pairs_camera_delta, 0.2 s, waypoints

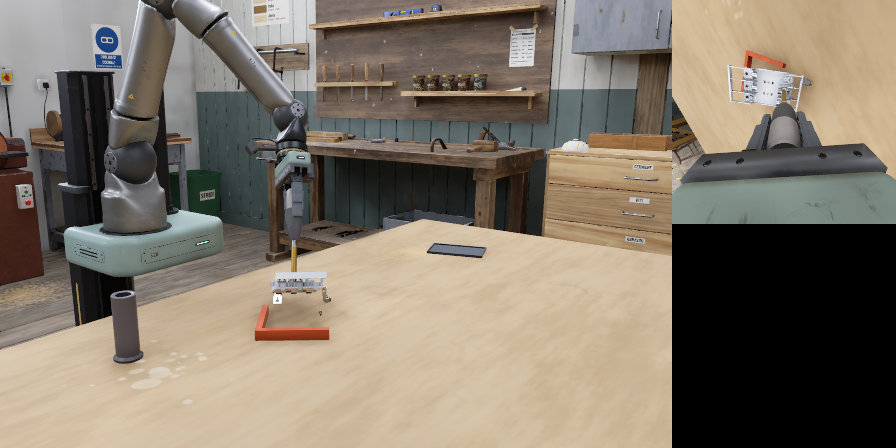R -88 -20 1251, 5 97 -25, -37 25 89, 36. Base. Camera 430, 0 -98 -22

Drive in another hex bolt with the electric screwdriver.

position x=+0 y=-2 z=+0 rotation rx=-0.5 ry=+0.2 rz=+0.2 grip=-35 | base forward=+0 left=+0 turn_left=+0.0
